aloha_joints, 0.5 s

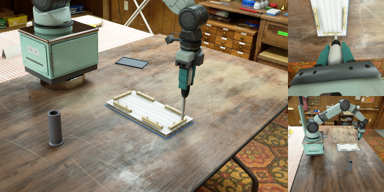R joints -12 55 -4 72 4 53 0, 593 72 171, 0 0 -100, -12 99 0, 35. Camera 1155 -823 655, -57 68 -46, 75 66 5
[-0.211, 0.961, -0.075, 1.258, 0.076, 0.930, -0.001, 0.37]

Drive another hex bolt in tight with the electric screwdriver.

[-0.213, 0.967, -0.076, 1.263, 0.075, 0.925, 0.002, 0.26]
